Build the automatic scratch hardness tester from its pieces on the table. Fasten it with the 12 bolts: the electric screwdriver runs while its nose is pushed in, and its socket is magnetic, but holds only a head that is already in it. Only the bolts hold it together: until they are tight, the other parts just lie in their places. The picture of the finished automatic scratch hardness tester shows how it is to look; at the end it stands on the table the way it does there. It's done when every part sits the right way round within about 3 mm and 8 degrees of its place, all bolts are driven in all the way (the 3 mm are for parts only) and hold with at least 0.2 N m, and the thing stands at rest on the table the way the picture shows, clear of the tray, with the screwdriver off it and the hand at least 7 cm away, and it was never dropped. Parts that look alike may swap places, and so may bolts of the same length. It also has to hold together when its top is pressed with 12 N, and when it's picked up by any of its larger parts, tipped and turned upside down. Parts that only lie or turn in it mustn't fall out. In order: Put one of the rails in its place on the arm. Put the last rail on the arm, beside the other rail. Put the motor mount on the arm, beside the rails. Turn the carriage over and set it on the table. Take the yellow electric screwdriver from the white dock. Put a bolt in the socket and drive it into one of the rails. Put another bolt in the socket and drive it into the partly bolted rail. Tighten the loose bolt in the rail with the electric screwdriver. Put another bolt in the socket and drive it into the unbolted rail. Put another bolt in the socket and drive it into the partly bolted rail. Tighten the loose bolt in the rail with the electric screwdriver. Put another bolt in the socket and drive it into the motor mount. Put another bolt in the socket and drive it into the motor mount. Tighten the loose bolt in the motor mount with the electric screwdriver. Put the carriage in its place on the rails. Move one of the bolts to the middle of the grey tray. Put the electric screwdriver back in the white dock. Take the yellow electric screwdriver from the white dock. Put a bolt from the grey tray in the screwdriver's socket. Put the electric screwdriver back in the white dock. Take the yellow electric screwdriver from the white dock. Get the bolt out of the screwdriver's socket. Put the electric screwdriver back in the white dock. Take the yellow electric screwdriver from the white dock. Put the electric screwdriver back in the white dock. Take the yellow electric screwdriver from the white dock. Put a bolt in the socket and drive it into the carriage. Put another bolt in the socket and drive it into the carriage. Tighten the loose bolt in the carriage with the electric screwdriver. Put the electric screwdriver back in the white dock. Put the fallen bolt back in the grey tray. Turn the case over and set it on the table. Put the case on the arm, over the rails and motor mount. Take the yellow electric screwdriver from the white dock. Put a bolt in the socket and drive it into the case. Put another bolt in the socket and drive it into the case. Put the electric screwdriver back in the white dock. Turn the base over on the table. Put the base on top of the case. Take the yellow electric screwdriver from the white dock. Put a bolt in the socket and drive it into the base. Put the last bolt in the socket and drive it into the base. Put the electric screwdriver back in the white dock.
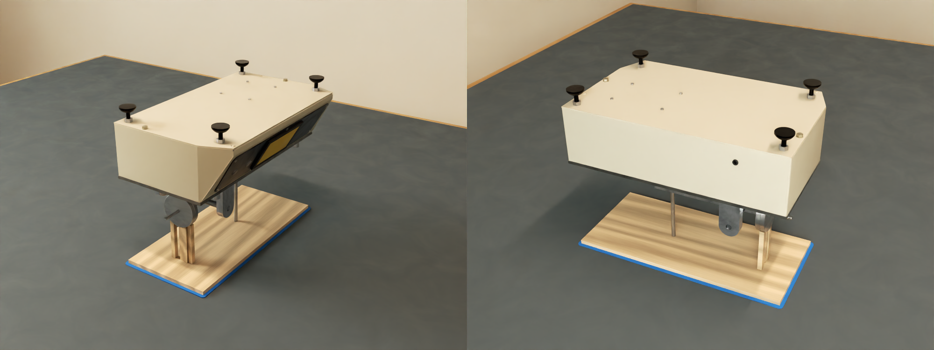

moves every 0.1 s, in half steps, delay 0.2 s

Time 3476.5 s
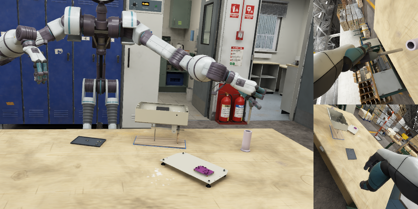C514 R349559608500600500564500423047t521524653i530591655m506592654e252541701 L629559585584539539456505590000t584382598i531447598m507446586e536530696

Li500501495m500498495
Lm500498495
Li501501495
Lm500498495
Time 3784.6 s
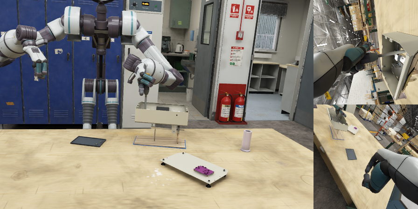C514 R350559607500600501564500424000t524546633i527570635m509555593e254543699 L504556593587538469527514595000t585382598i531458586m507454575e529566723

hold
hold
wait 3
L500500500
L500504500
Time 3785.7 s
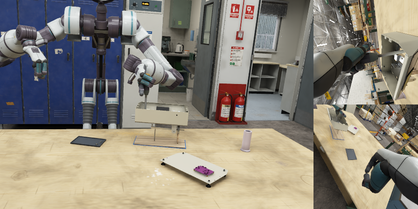C514 R350559607500600501564500424000t524546633i527570635m509555593e254543699 L504557593587538469527514595000t585382598i531458586m507454575e528566724

L498512500e504498501
L500508500
L500504500
L500502502
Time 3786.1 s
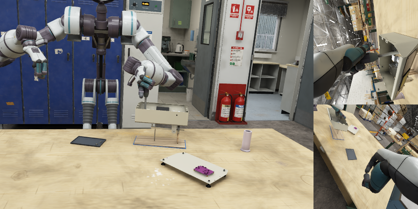C514 R350559607500600501564500424000t524546633i527570635m509555593e254543699 L503560593587538469527514595000t585382598i531458586m507454575e528567724

L498502502
hold
hold
hold
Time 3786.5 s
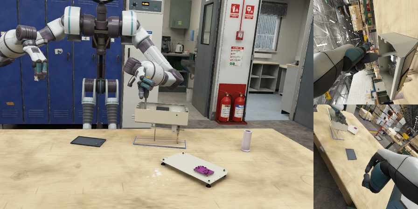C514 R350559607500600501564500424000t524546633i527570635m509555593e254543699 L504561594587538469527514595000t585382598i531458586m507454575e529566725

Lm500496495
hold
L500500500
hold
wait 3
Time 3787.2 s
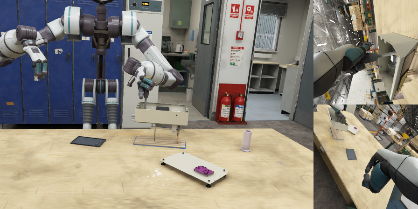C514 R350559607500600501564500424000t524546633i527570635m509555593e254543699 L503561594587539469527514595000t585382598i531458586m507454575e529567725

hold
hold
hold
hold
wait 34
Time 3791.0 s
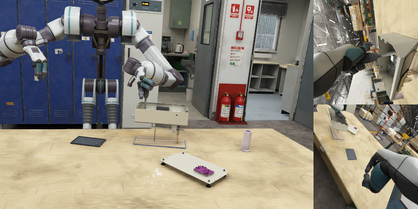C514 R350559607500600501564500424000t524546633i527570635m509555593e254543699 L503561594587539469527514595000t585382598i531458586m506454575e529567725

hold
hold
hold
hold
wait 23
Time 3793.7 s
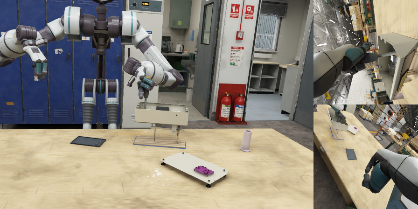C514 R350559607500600501564500424000t524546633i527570635m509555593e254543699 L503561594587539469527514595000t585382598i531458586m506454575e529567725

L500498500
L500492500
L500478498
L500462498
L500444498
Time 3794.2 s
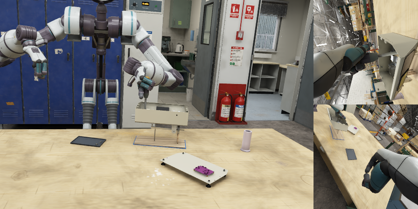C514 R350559607500600501564500424000t524546633i527570635m509555593e254543699 L503560594587539469527514595000t585382598i531458586m506454575e529566725

L500430500
L502418498
L502416500e510470467
L500414500
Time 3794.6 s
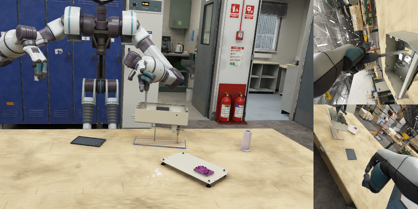C514 R350559607500600501564500424000t524546633i527570635m509555593e254543699 L504550593587538469528514595000t585382598i531458586m506454575e529564721

L498414502
L498418502
L500428502
L500448500
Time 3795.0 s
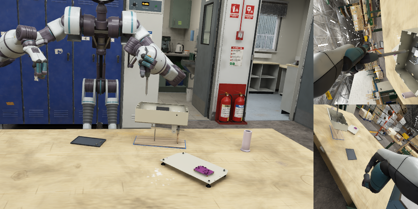C514 R350559607500600501564500424000t524546633i527570635m509555593e254543699 L504532593587538469528514595000t585382598i531458586m506454575e531558714

L502466500
hold
L500494500
hold
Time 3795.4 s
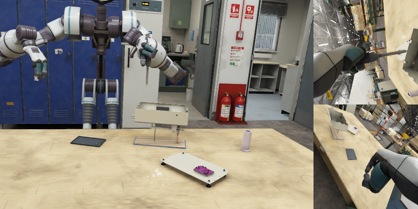C514 R350559607500600501564500424000t524546633i527570635m509555593e254543699 L504520593587538469528514595000t585382598i531458586m506454575e530554709

hold
L500500500
hold
hold
hold
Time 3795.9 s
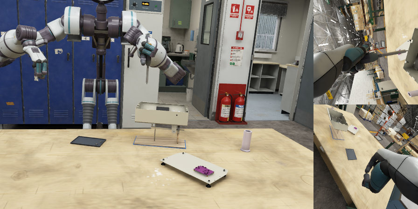C514 R350559607500600501564500424000t524546633i527570635m509555593e254543699 L504520593587538469527514595000t585382598i531458586m506454575e530554708

hold
hold
hold
hold
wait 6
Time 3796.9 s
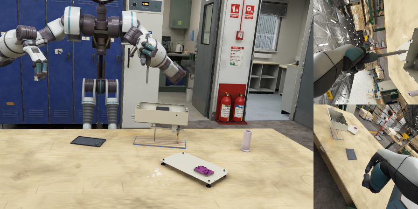C514 R350559607500600501564500424000t524546633i527570635m509555593e254543699 L504520593587538469527514595000t585382598i531458586m506454575e530554708

hold
hold
hold
hold
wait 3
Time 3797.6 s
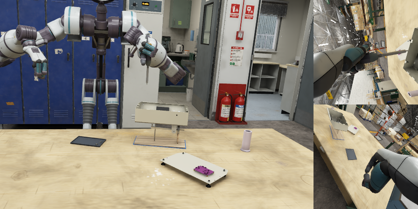C514 R350559607500600501564500424000t524546633i527570635m509555593e254543699 L504520593587538469527514595000t585382598i531458586m506454575e530554708

hold
hold
hold
hold
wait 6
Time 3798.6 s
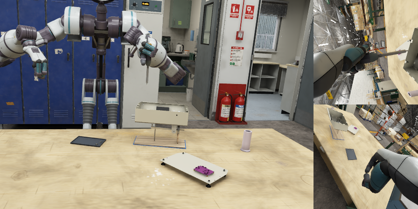C514 R350559607500600501564500424000t524546633i527570635m509555593e254543699 L504520593587538469527514595000t585382598i531458586m506454575e530554708

hold
hold
hold
hold
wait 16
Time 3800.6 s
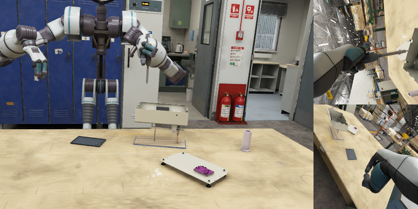C514 R350559607500600501564500424000t524546633i527570635m509555593e254543699 L504520593587538469527514595000t585382598i531458586m506454575e530554708

hold
hold
hold
hold
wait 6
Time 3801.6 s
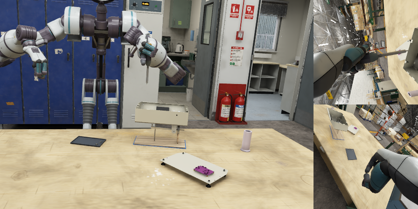C514 R350559607500600501564500424000t524546633i527570635m509555593e254543699 L504520593587538469527514595000t585382598i531458586m506454575e530554708

hold
hold
hold
hold
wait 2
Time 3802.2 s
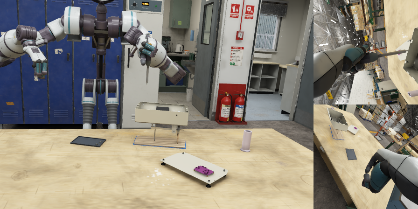C514 R350559607500600501564500424000t524546633i527570635m509555593e254543699 L504520593587538469527514595000t585382598i531458586m506454575e530554708

hold
hold
hold
hold
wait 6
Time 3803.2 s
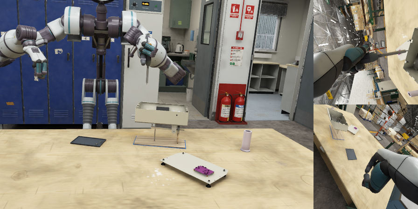C514 R350559607500600501564500424000t524546633i527570635m509555593e254543699 L504520593587538469527514595000t585382598i531458586m506454575e530554708

hold
hold
hold
hold
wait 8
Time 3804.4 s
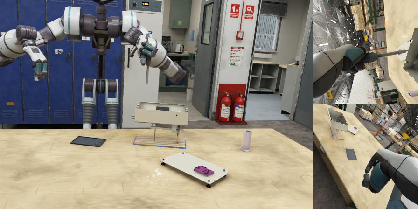C514 R350559607500600501564500424000t524546633i527570635m509555593e254543699 L504520593587538469527514595000t585382598i531458586m506454575e530554708

hold
hold
hold
hold
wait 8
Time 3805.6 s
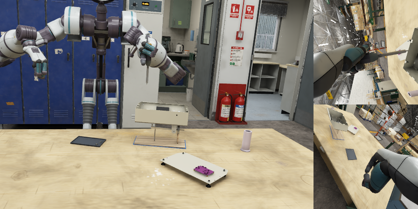C514 R350559607500600501564500424000t524546633i527570635m509555593e254543699 L504520593587538469527514595000t585382598i531458586m506454575e530554708

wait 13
L500502502
L499514504e505500509
L499530506502500502500
L499550508
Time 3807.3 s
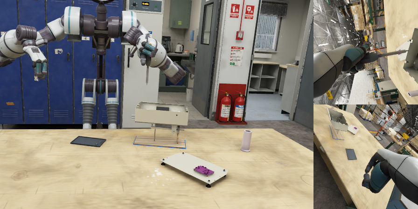C514 R350559607500600501564500424000t524546633i527570635m509555593e254543699 L504520593587538469527514595000t585382598i531458586m506454575e530554708

L497570508502502502500
L497578506502502502500
L499580504502500502500
L500582502e500524535
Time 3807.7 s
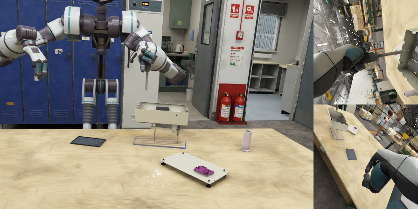C514 R350559607500600501564500424000t524546633i527570635m509555593e254543699 L504530595587539469527514595000t585382598i531458586m506454575e531557714

L500580502
L502572502
L499562504
L499548504
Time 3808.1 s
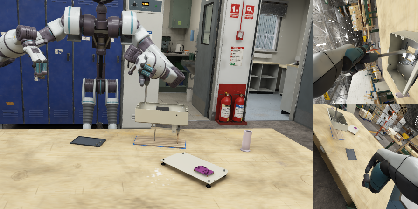C514 R350559607500600501564500424000t524546633i527570635m509555593e254543699 L504547595587540470527513595000t585382598i531458586m506454575e530563721

L499532504
L499518504
L499508504
hold
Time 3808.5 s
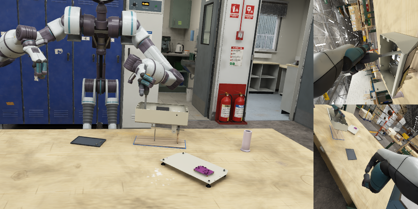C514 R350559607500600501564500424000t524546633i527570635m509555593e254543699 L504558596587540470527513595000t585382598i531458586m506454575e529566725

hold
hold
hold
hold
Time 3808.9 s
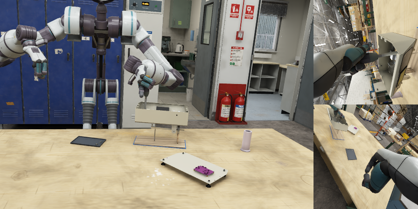C514 R350559607500600501564500424000t524546633i527570635m509555593e254543699 L504560596586540470527513595000t585382598i531458586m506454575e529567726

hold
hold
hold
hold
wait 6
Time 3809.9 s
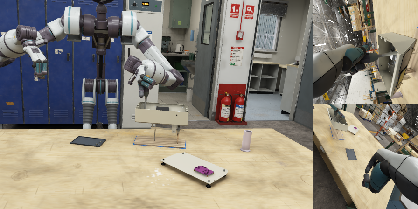C514 R350559607500600501564500424000t524546633i527570635m509555593e254543699 L504560596586540470527513595000t585382598i531458586m506454575e529567726

hold
hold
hold
hold
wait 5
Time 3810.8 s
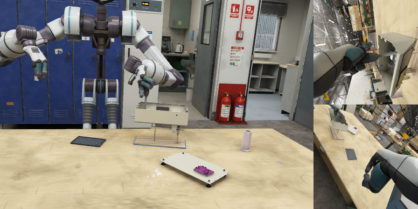C514 R350559607500600501564500424000t524546633i527570635m509555593e254543699 L504560596586540470527513595000t585382598i531458586m506454575e529567726

hold
hold
hold
hold
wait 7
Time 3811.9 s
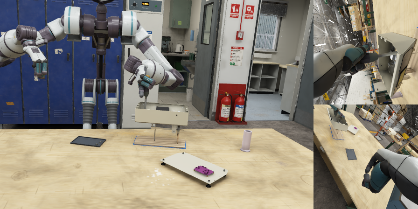C514 R350559607500600501564500424000t524546633i527570635m509555593e254543699 L504560596586540470527513595000t585382598i531458586m506454575e529567726

hold
hold
hold
hold
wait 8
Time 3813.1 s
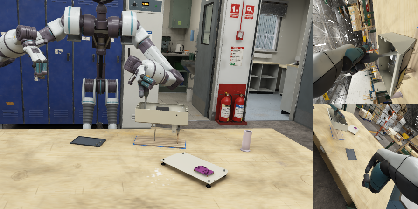C514 R350559607500600501564500424000t524546633i527570635m509555593e254543699 L504560596586540470527513595000t585382598i531458586m506454575e529567726

hold
hold
hold
hold
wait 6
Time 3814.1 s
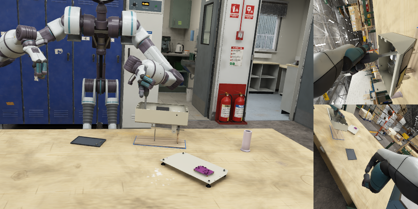C514 R350559607500600501564500424000t524546633i527570635m509555593e254543699 L504560596586540470527513595000t585382598i531458586m506454575e529567726

hold
hold
hold
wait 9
L500500500
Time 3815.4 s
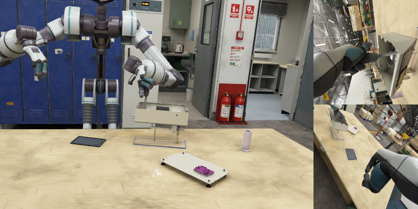C514 R350559607500600501564500424000t524546633i527570635m509555593e254543699 L504560596586540470527513595000t585382598i531458586m506454575e529567726

L500502500
L500504500
hold
L500502500
hold
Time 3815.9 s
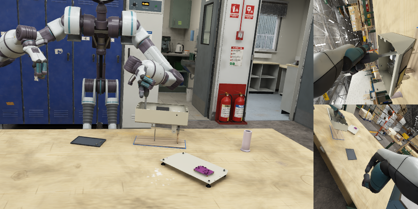C514 R350559607500600501564500424000t524546633i527570635m509555593e254543699 L504560596586540470527513595000t585382598i531458586m506454575e529567726

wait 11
L500500500
hold
hold
hold
hold
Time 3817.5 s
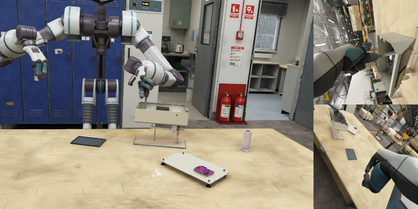C514 R350559607500600501564500424000t524546633i527570635m509555593e254543699 L504561596586540470527513595000t585382598i531458586m506454575e529567727

L500500500
hold
L500500502
L497500504
L500500500
L503500496m501496495
L502500498
L499500504i501499495
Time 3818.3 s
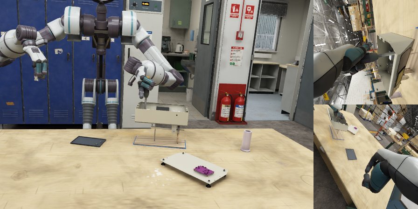C514 R350559607500600501564500424000t524546633i527570635m509555593e254543699 L504561596586540470527513595000t585382598i531458586m506454575e529567727

L497498504
L498498498e503494494
hold
L502498502
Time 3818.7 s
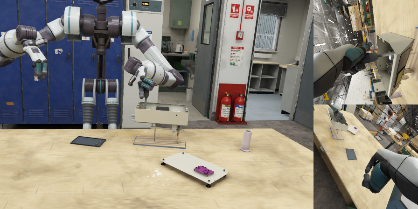C514 R350559607500600501564500424000t524546633i527570635m509555593e254543699 L504561596586540470527513595000t585382598i531458586m507454575e529567727

L500498502
L496498499
L498500498
L504500499
